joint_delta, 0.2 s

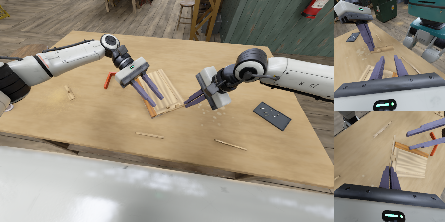R joints 84 41 -92 111 -96 58 -57, 455 -36 112, 16 45 -88, 75 52 40, 4. L joints 74 41 -83 77 134 -82 86, 436 93 136, -41 -71 -58, -85 52 -3, 35. Torso joints 324. Base. Camera 140 10 520, 54 8 -84, 14 -99 0

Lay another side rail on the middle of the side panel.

R528443475518435499467496 L474495509479533492490500 T499 B500500500
